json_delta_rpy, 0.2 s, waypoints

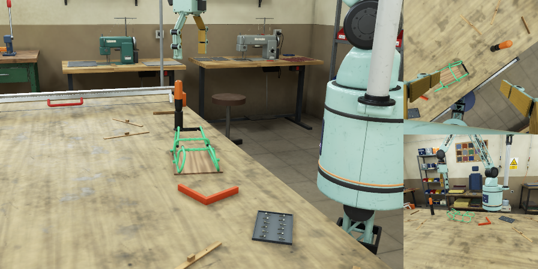R 681 -67 356, -2 -1 -100, 0 -100 1, 176. Base. Camera -112 1336 547, 45 -84 -30, -88 -47 1

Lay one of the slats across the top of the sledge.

{"arm": {"position": {"x": -0.2, "y": 0.1, "z": 0.1}, "rotation": {"roll": 0.6, "pitch": -0.4, "yaw": 0.0}}, "base": {"forward": 0.0, "left": 0.0, "turn_left": 7.4}}
